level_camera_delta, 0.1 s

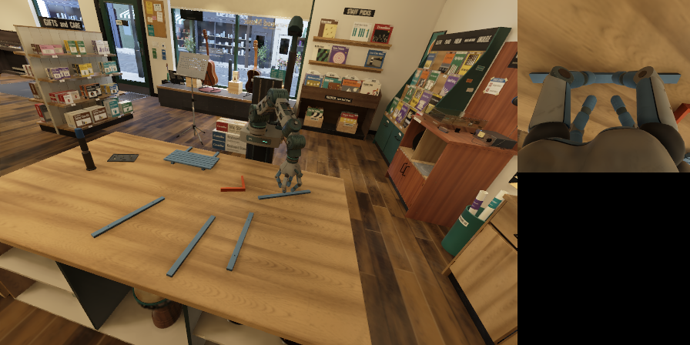R 216 642 954, 0 100 1, -90 0 44, 46, tips 0 -33 157, 32 0 158, 0 32 157, -32 0 158. Base. Camera 695, 5 51 86, 99 -10 0

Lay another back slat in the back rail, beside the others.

R501520495499500500499t500500500i500500500m500500500r500500500 B500500500
